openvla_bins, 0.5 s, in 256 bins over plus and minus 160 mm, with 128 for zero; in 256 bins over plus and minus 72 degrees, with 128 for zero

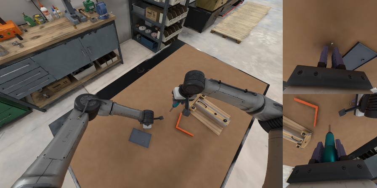R 205 37 527, -1 48 88, -100 0 -1, 34. L 39 227 720, 0 50 86, 0 86 -50, 15. Base. Head 0 60. Camera 763, 0 -50 -87

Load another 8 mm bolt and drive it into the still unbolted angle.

128 128 128 128 128 128 0 129 134 136 128 129 129 25 128 128 128 128 128
